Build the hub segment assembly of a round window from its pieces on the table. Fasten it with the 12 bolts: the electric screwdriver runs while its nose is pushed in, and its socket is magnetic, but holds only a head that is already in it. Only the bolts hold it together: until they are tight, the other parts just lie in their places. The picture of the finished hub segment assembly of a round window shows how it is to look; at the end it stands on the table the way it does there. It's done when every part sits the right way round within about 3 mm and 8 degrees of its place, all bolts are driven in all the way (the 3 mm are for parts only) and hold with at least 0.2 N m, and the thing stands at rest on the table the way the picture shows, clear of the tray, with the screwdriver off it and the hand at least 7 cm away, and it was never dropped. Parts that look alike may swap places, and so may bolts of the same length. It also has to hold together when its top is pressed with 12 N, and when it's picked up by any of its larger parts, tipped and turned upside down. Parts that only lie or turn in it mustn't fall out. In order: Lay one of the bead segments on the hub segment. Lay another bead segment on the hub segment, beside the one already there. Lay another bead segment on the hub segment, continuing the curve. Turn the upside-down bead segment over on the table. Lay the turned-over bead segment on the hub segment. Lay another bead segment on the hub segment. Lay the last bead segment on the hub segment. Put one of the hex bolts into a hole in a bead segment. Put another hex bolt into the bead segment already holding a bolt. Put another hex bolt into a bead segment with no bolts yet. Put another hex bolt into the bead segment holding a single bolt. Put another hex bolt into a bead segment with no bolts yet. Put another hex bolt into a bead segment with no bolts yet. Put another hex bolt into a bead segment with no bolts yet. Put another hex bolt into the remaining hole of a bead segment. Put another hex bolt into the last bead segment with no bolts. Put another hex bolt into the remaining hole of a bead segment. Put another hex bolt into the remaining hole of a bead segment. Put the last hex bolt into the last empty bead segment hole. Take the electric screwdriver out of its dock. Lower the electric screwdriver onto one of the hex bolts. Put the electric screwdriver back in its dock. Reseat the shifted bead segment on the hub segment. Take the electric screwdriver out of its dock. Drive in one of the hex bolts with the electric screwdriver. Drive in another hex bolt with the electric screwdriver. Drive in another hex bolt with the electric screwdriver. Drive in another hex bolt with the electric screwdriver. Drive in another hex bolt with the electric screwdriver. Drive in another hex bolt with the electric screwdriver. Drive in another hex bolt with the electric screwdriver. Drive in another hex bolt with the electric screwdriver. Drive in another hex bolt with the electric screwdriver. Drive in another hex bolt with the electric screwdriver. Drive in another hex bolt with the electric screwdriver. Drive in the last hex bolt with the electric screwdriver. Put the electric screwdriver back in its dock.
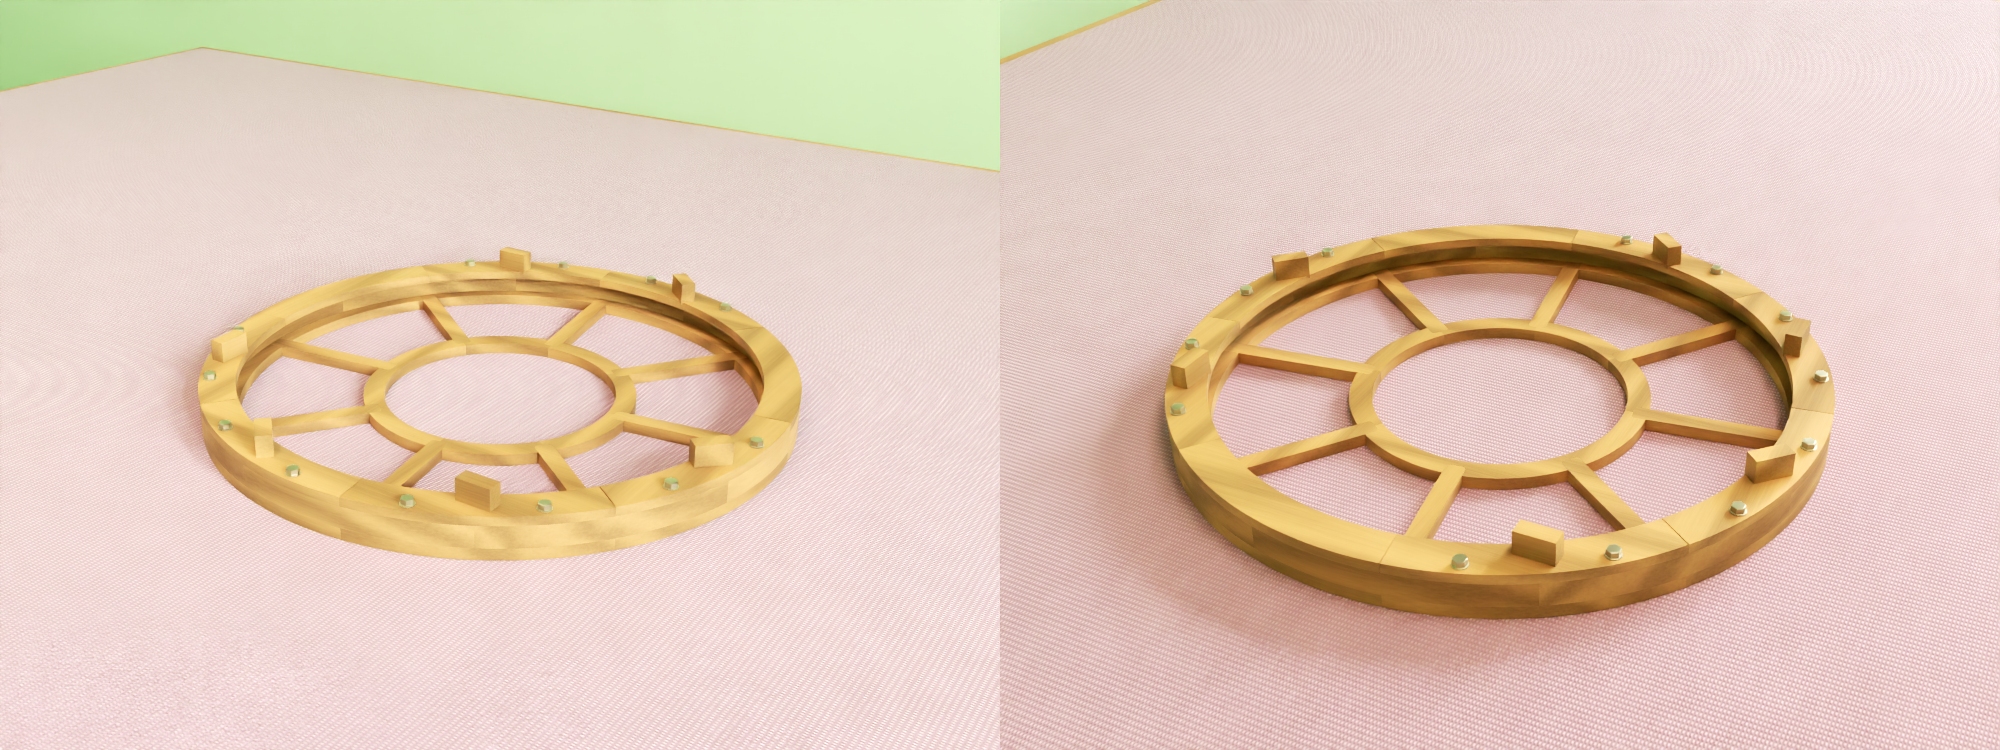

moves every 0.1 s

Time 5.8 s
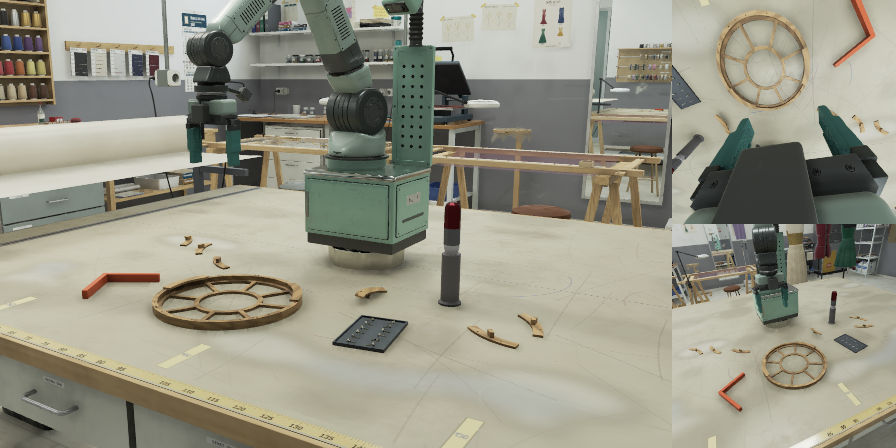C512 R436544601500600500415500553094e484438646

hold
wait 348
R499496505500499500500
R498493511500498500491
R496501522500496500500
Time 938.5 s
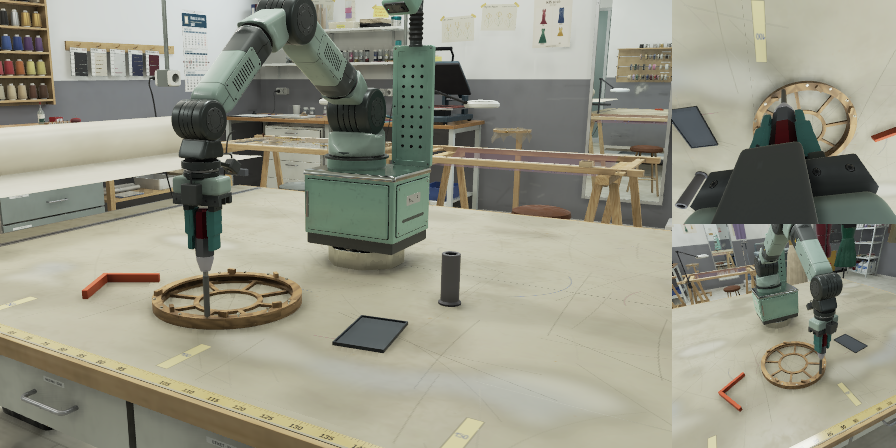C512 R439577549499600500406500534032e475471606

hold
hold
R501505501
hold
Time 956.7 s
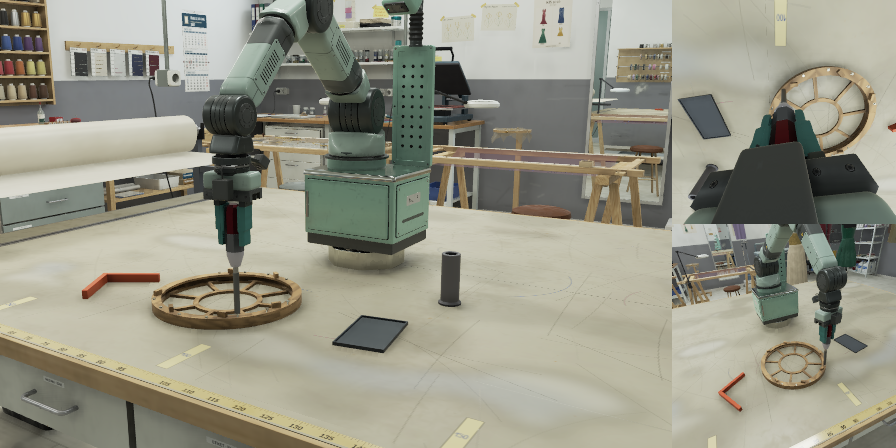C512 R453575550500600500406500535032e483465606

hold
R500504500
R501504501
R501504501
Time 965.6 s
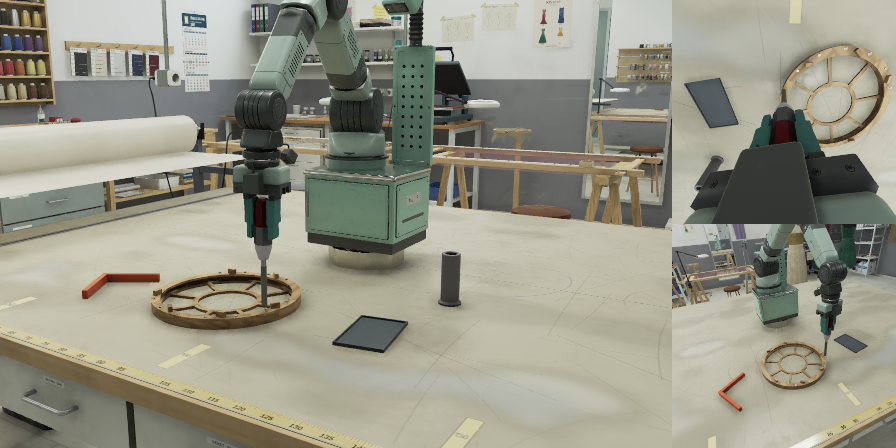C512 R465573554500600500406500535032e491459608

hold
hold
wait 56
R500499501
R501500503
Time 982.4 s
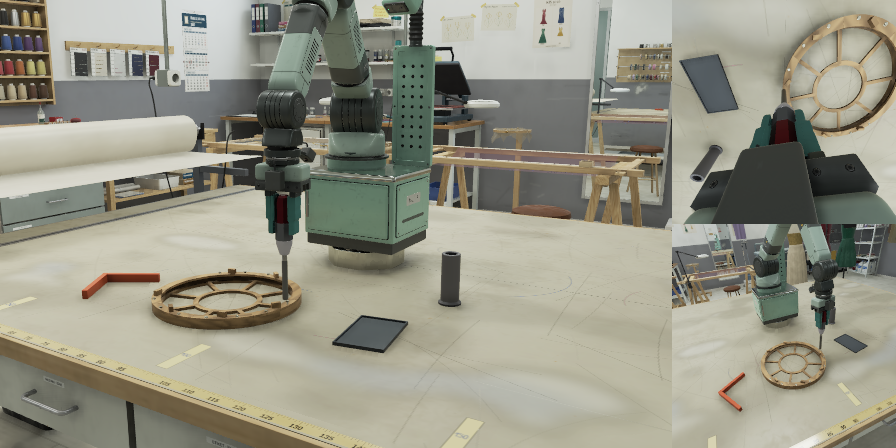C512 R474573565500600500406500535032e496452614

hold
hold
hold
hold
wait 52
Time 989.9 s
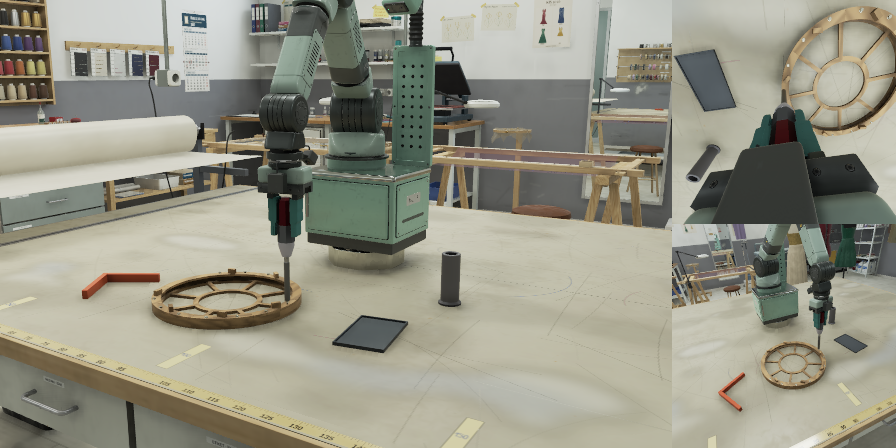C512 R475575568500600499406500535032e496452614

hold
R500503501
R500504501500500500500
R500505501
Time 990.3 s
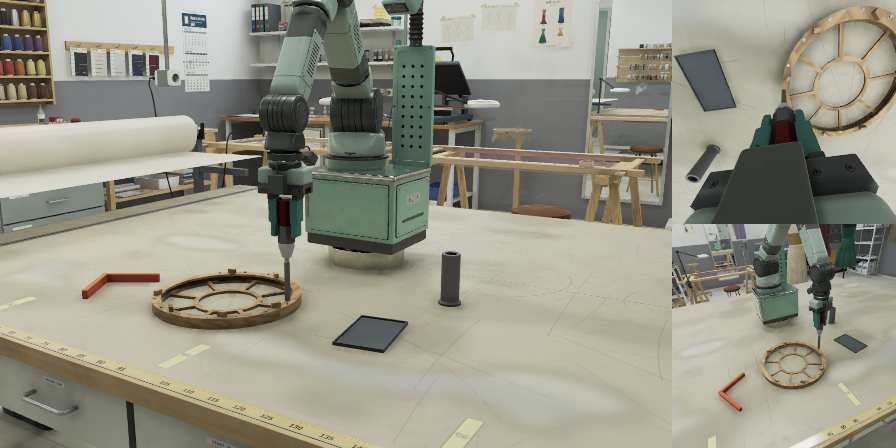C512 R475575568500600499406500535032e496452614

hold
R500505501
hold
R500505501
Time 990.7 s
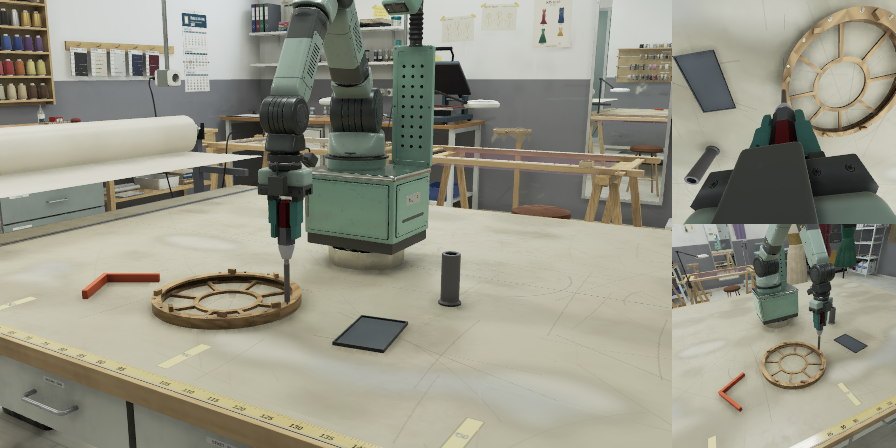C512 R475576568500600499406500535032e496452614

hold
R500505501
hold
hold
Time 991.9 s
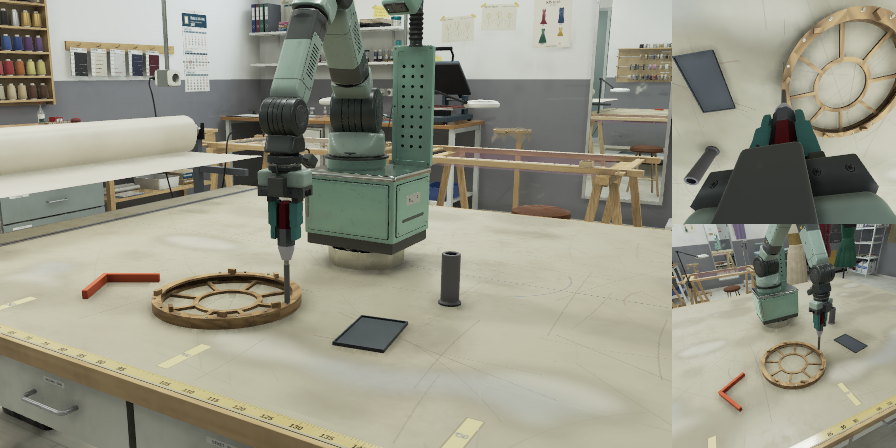C512 R475576567500600499406500535032e496453613

hold
R500505501
hold
R500504501
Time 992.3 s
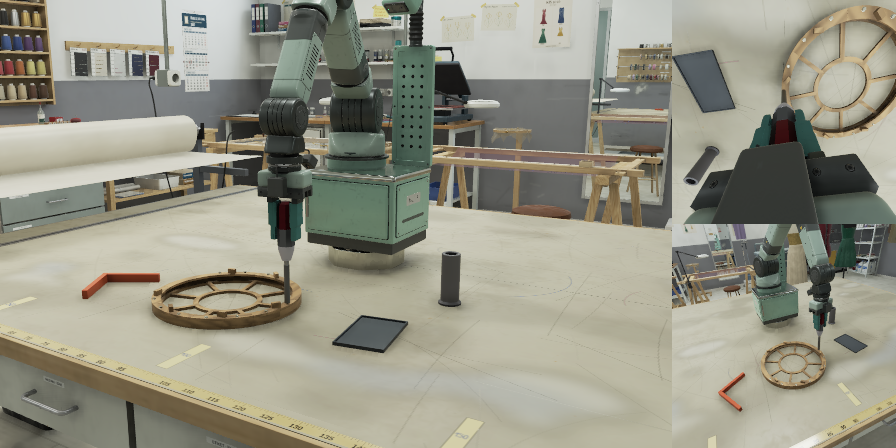C512 R475577567500600499406500535032e495453613

hold
hold
hold
hold
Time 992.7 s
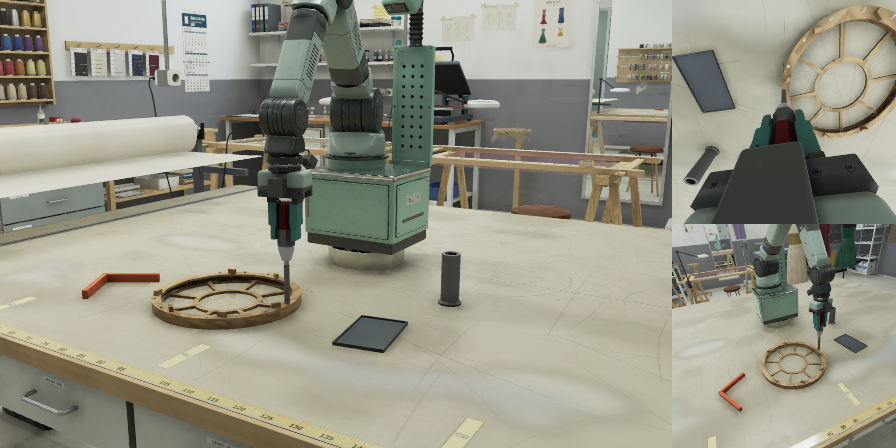C512 R475577567500600499406500535032e495453613

hold
hold
R500504501
hold
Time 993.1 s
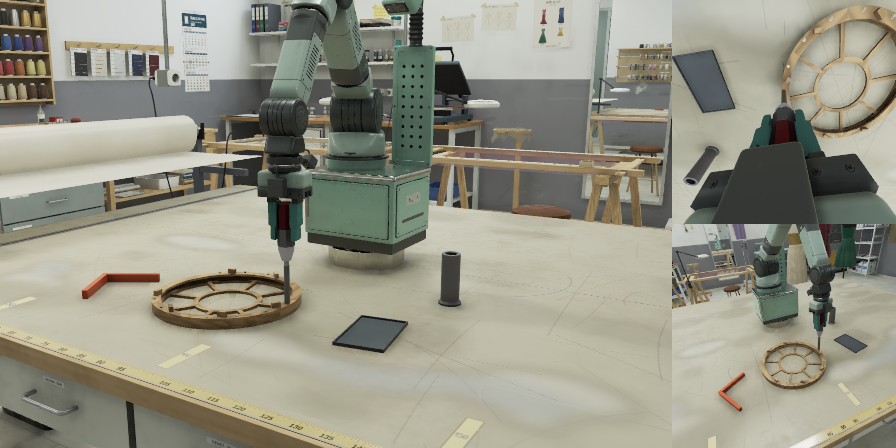C512 R475577567500600499406500535032e495453613

hold
R500504501
hold
hold
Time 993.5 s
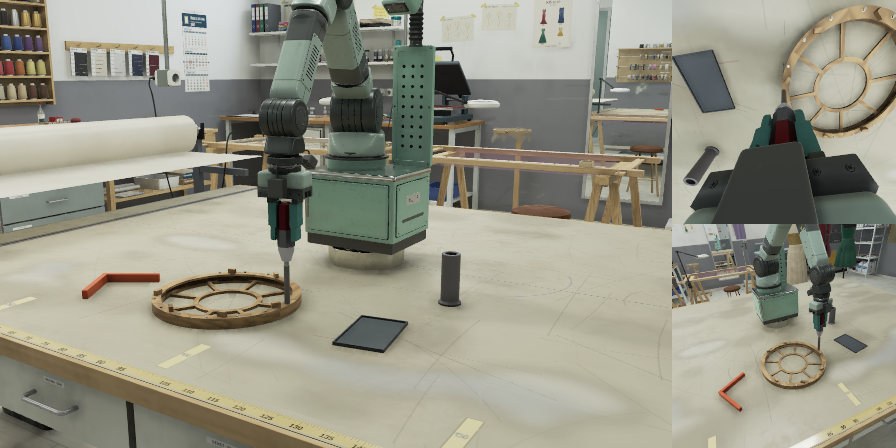C512 R475577567500600499406500535032e495453613

R500504501
hold
hold
R500504501
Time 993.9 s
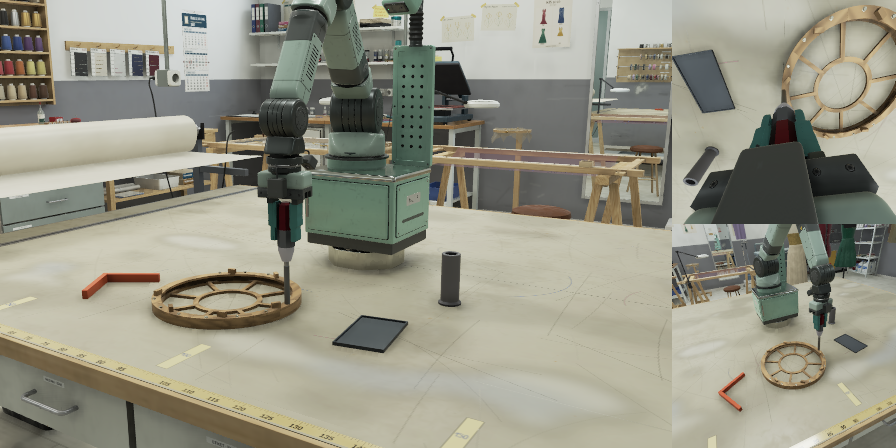C512 R475577567500600499406500535032e495453613

hold
hold
hold
hold
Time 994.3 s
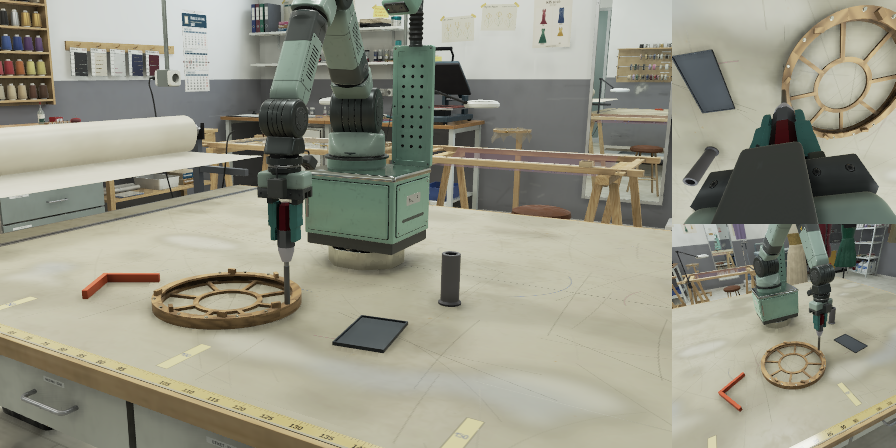C512 R475577567500600499406500534032e495453613

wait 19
R500503501
R500501501
R501500501
R502499501500500502500
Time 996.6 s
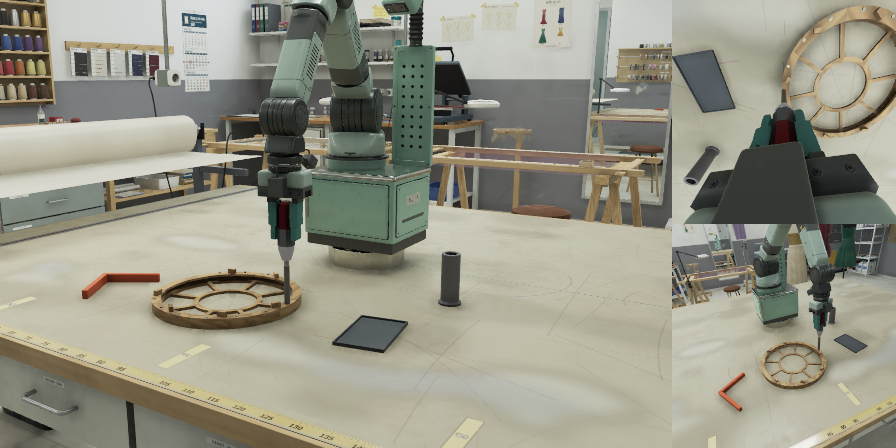C512 R475576568499600499406500535032e496453613

R505499502499500504500
R509500502499500507500
R512501502499500510500
R515502503498500512500
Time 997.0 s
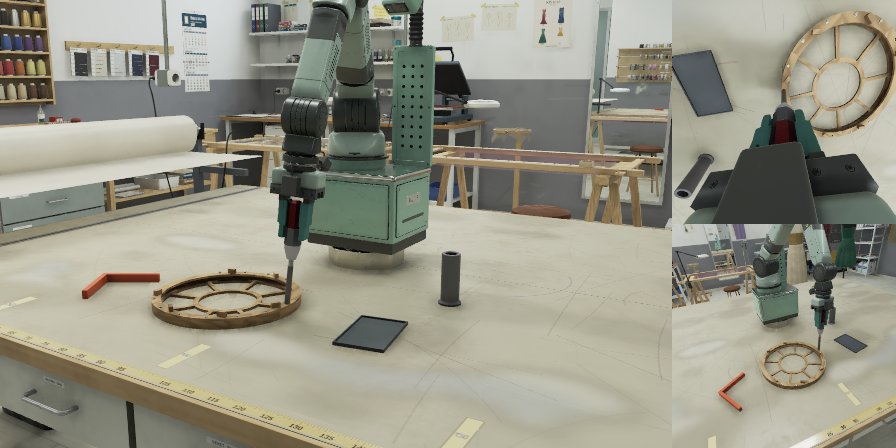C512 R479576568487599497407489535032e505452613

R516503504497500513500
R516504504498500513500
R515504503498500512500
R515505503498500511500
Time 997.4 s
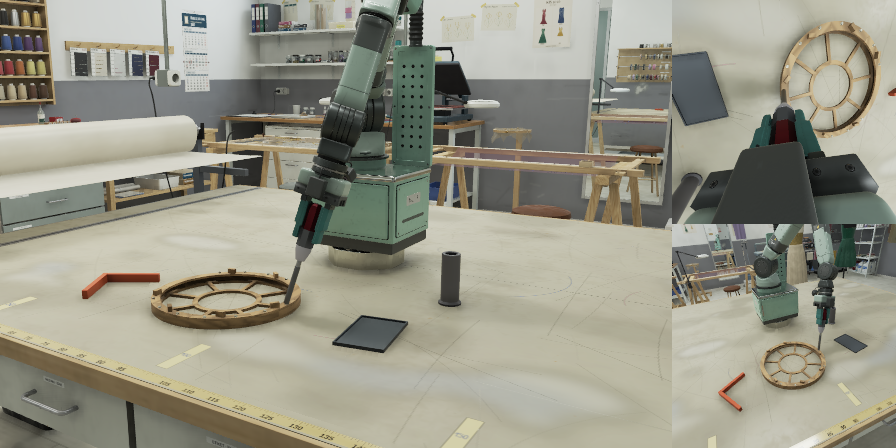C512 R486578570467594492411472535032e527454611

R513503503499500509500
R510502502499500506500
R508497502500501503500
R510488502500500500500
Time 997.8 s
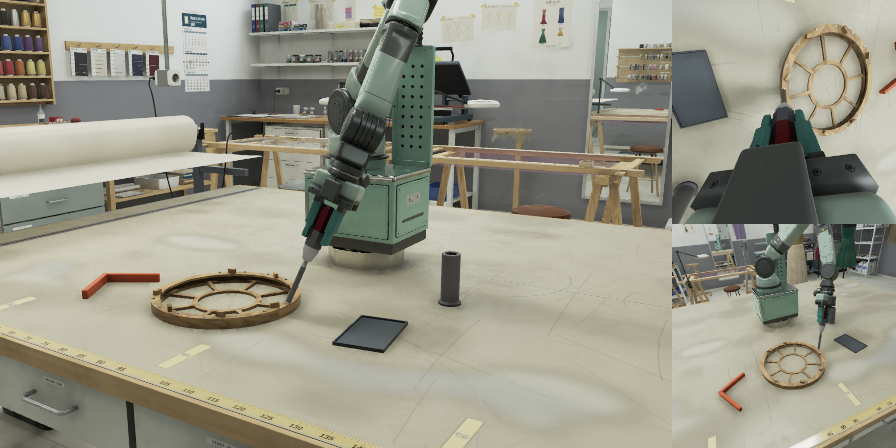C512 R490578570460591492414465536032e540457612

R517479503500500498500
R527474505501500496500
R538474506502500494500
R543477508502500493500
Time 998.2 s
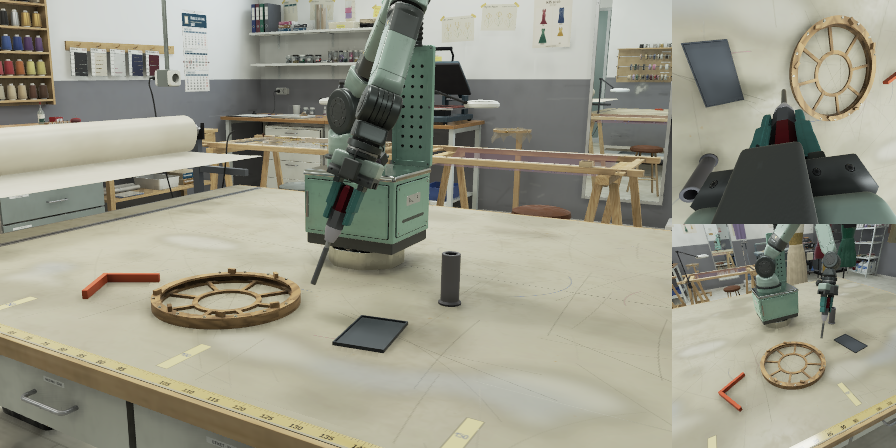C512 R502568573466594493411471536032e541449622

R545480510501500492500
R546482511501500492500
R546483510502500492500
R546484509502500492500
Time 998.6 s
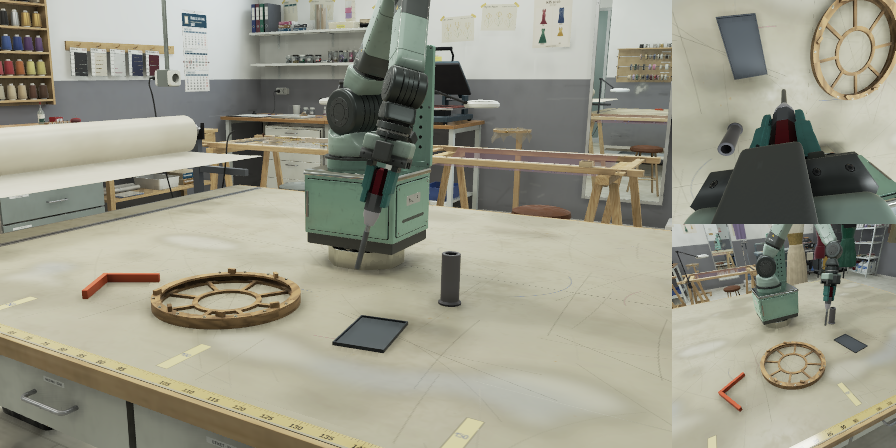C512 R521561577477597495409480535032e540443632

R546484508502500492500e491490515
R545485507502500492500e487491511
R544486506502500492500e486493507
R545488507501500492500
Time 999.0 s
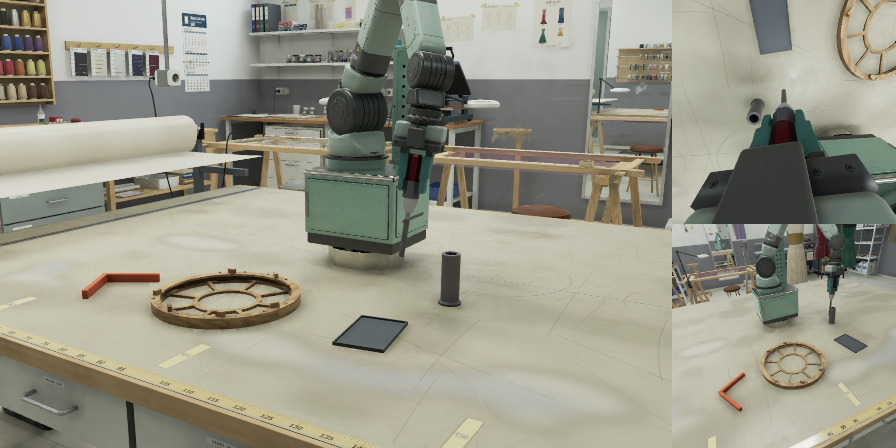C512 R539555580488599497407489535032e536439637

R544491508501500492500e494497504
R543493508502500492500
R536497507502500493500
R528504505501500495500
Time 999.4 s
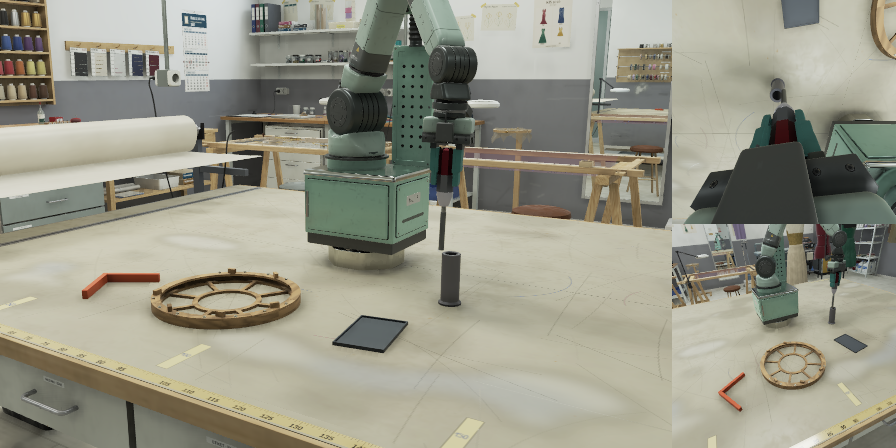C512 R556553583498600499406498535032e535438639

R517514503500500497500
R508527501500500498500
R503537500
R500539500
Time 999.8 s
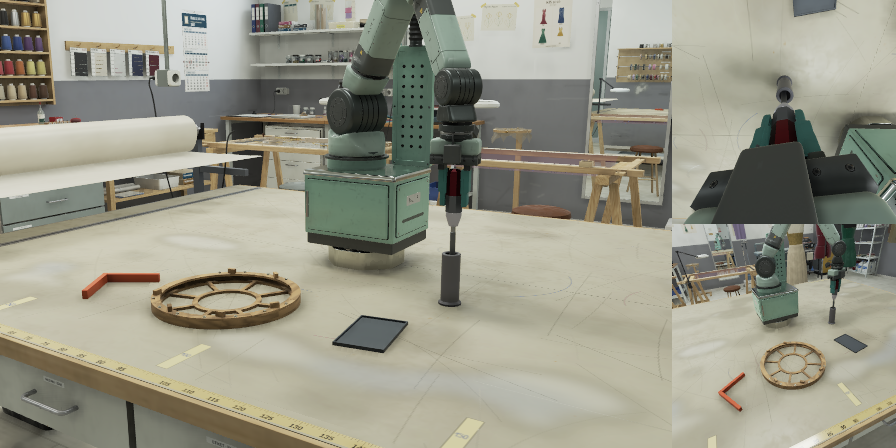C512 R559565583500600500406500535032e539442632

R499533501
R499526501
R499519501
R499514500
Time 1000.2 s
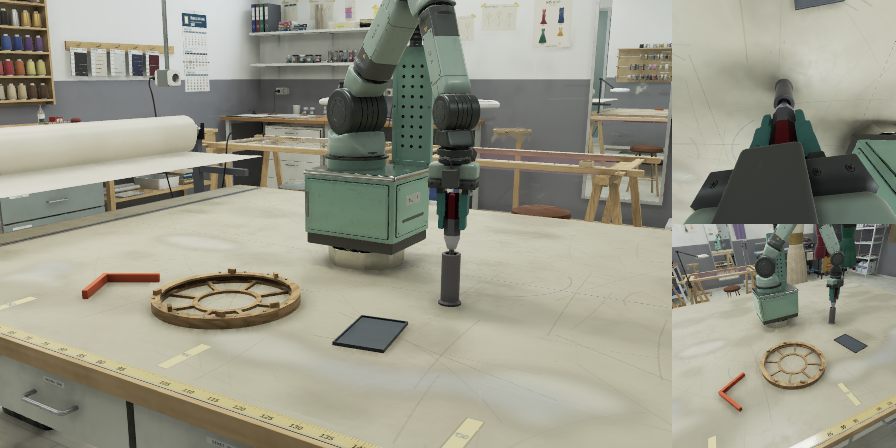C512 R559576584500600499406500535032e543448625

R499511500
R500509500
R501507501
R501504500
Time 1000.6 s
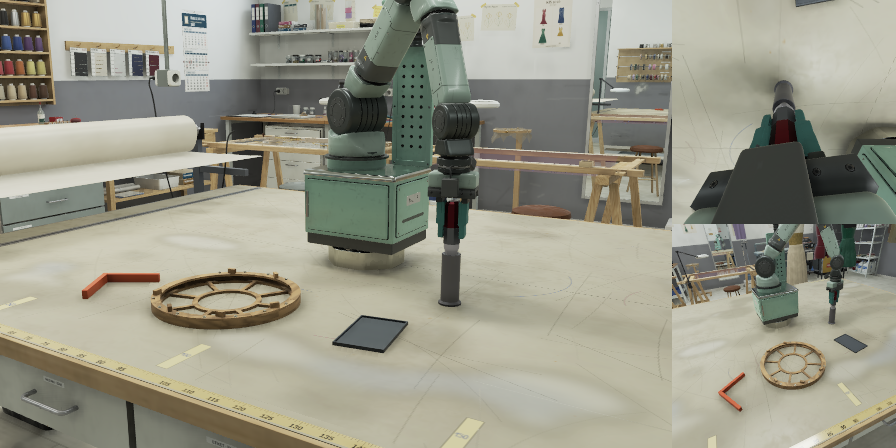C512 R559580584500600499406500535032e544450622

R500501500
R499501500
R500501500
hold
hold
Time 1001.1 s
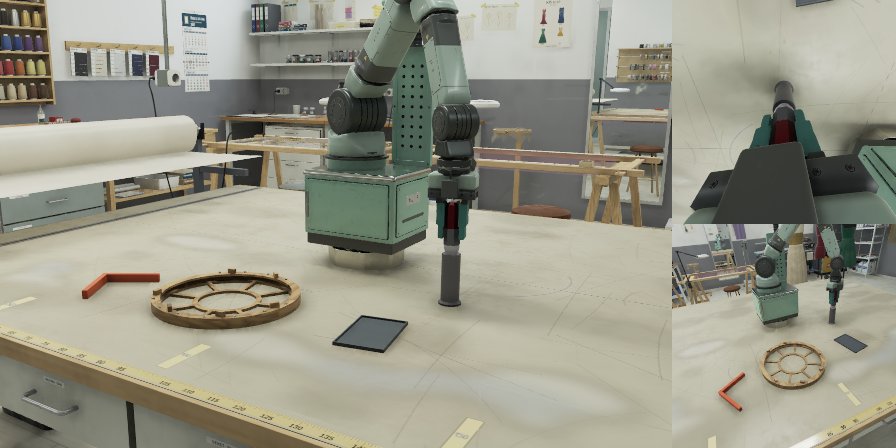C512 R559580584500600499406500535032e544451622

hold
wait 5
R500502500500500500518
hold
hold
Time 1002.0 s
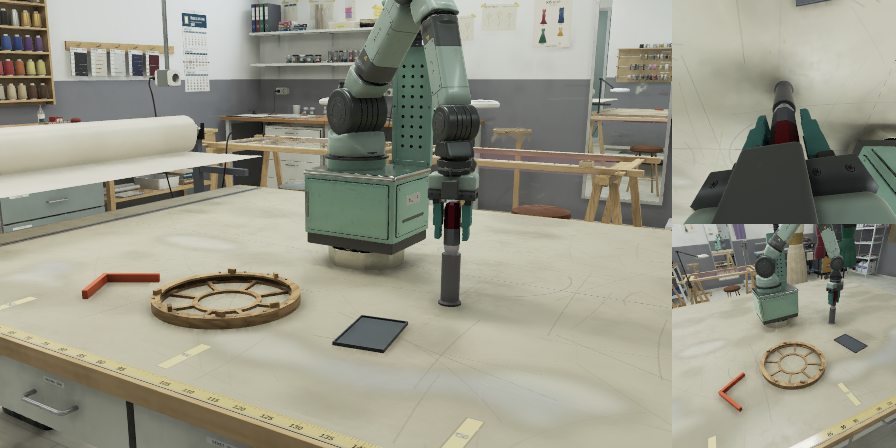C512 R559581584500600499406500535050e544451622

hold
R500496500
R500489500
R500479500
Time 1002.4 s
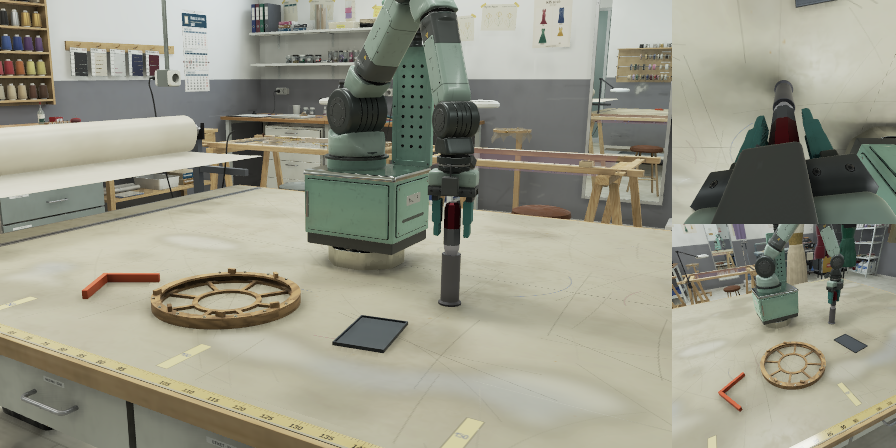C512 R559578584500600499406500535050e544450623

R500469500
R500462500
R500457500
R501458500
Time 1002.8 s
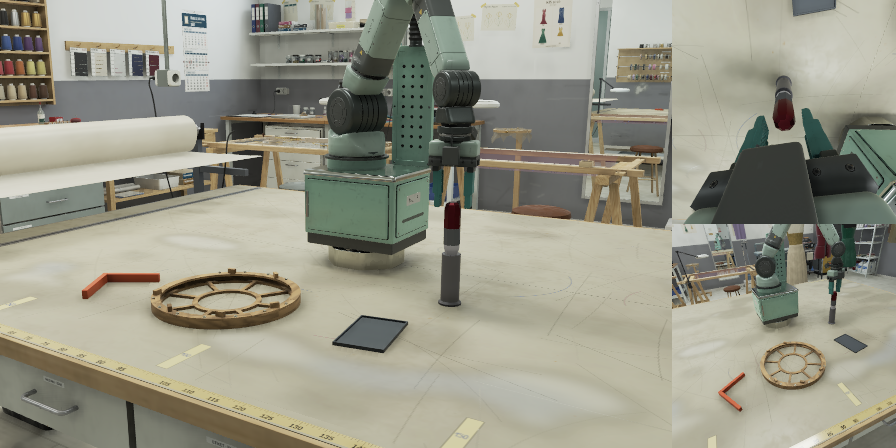C512 R559562584500600499406501535050e539442632

R501462500
R500471499
R500478500
R500487500
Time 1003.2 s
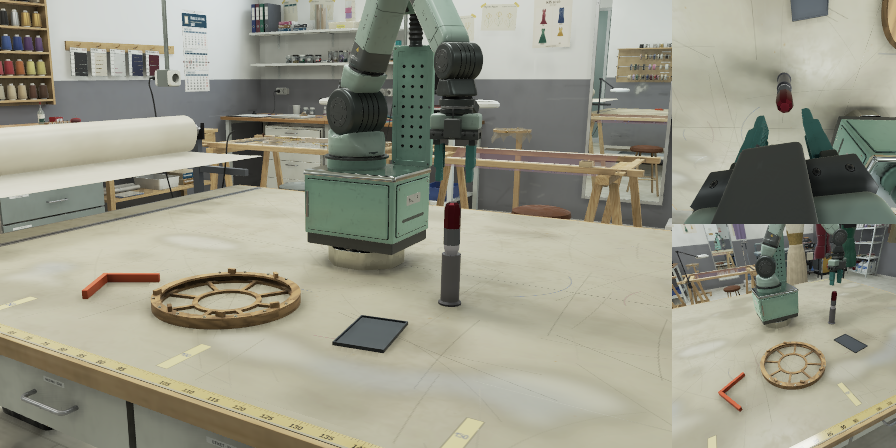C512 R559550584500600499406500535050e535438640

R500494500
hold
hold
hold
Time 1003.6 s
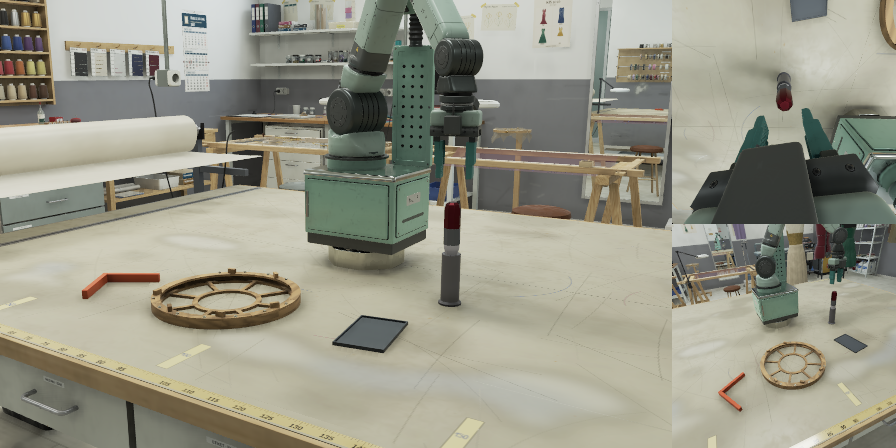C512 R559549584500600499406500535050e534437640

hold
hold
hold
hold
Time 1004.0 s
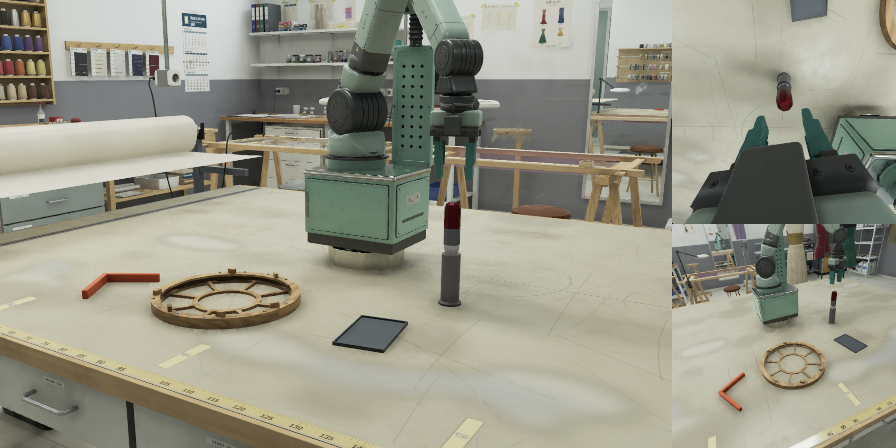C512 R559549583500600499406500535050e534437640

hold
hold
hold
hold
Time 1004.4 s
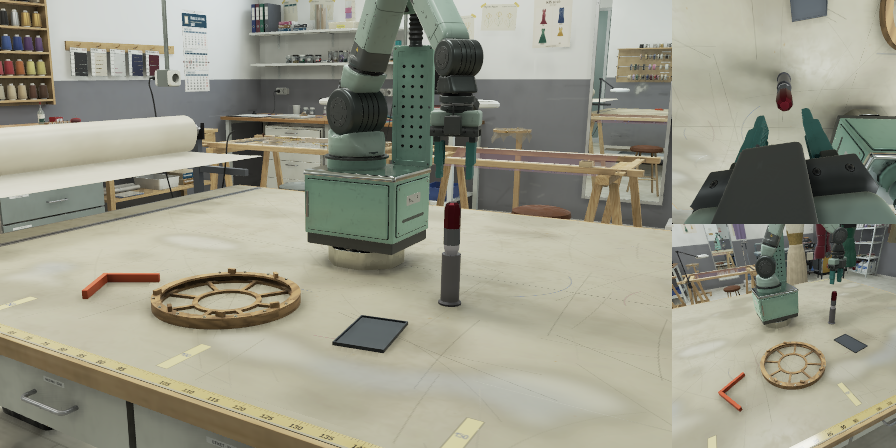C512 R559549583500600499406500535050e534437640

done
